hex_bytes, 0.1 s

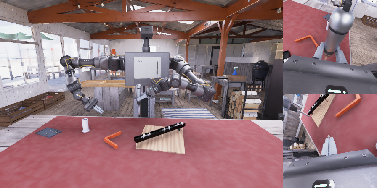R -298 404 1090, 82 54 -19, -52 57 -63, 2. L -20 292 1054, -88 48 -2, -2 0 100, 35. Base. Camera 527, 0 24 97, 100 0 0

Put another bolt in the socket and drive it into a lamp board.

80B7D08EA8558866A6FFF8688168A4800800800FED800800800
